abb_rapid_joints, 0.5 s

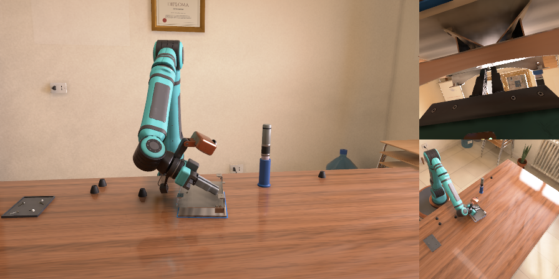R joints 37 6 122 66 73 -124, 632 -189 51, 51 71 -49, -81 59 1, 11. Base. Camera 1427 -802 418, -78 58 -21, 59 80 2
MoveAbsJ [37.4,6.4,121.6,65.7,73.3,-124.2], vmax, fine, tool0;
g_MoveTo 11.1;
Set_base [0.0,0.0,0.0];

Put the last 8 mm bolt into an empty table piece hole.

MoveAbsJ [39.4,3.5,119.6,61.6,74.0,-118.7], vmax, fine, tool0;
Set_base [0.0,0.2,0.0];
